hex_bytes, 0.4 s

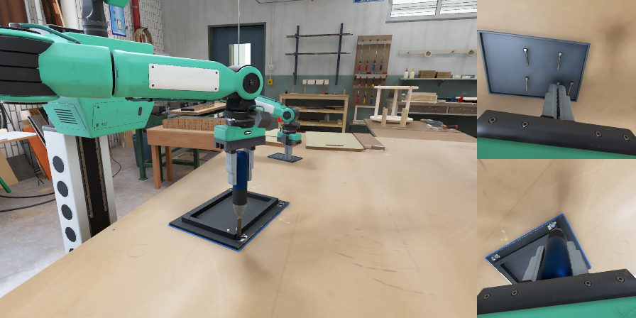R 4 219 613, 0 100 0, -78 -1 -63, 35. L 243 373 1335, 0 100 0, 69 0 -72, 2. Base. Camera 391, 0 28 96, 100 0 0

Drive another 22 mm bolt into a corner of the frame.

7FF801809800800800FF86368B46DC69992092CFBD800800800
